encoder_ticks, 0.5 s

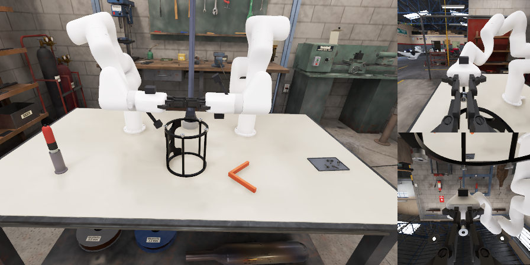R joints 93 -19 -78 141 89 66 -139, 430 -29 307, 0 100 0, -100 0 1, 21. L joints -2 -3 13 140 98 83 -138, 431 23 307, 0 -100 0, -100 0 0, 10. Camera 1145 40 559, -89 1 -46, 0 100 3
3103,1828,1159,3649,3057,2801,471,21,2023,2015,2192,3645,3163,2998,480,10

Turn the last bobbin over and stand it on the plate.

3109,1830,1152,3650,3061,2805,467,0,2023,2015,2192,3645,3164,2998,480,0
